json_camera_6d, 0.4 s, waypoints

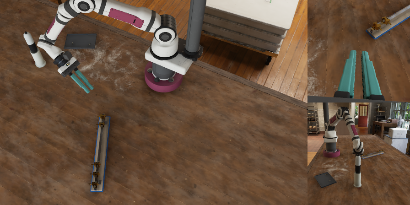R -267 -57 1262, 64 73 24, -65 68 -35, 10. Camera 1848, -1 -55 -84
{"arm": {"position": [-0.267, -0.057, 1.262], "rotation": [0.418, -0.070, -0.906, -0.648, 0.676, -0.351], "gripper": 0.010}}

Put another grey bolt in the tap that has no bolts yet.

{"arm": {"position": [-0.326, -0.172, 1.350], "rotation": [0.462, 0.374, -0.804, -0.810, 0.547, -0.211], "gripper": 0.010}}
